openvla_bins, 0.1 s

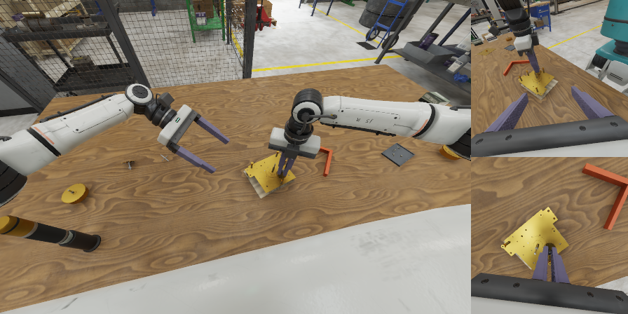R 166 48 564, 2 63 78, 94 24 -22, 9. L -54 -10 507, 77 55 32, -31 77 -56, 110. Base. Head -12 54. Camera 552, 0 -59 -81

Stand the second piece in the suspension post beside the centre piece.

127 129 128 128 128 128 0 128 128 128 128 128 128 219 128 128 128 128 128
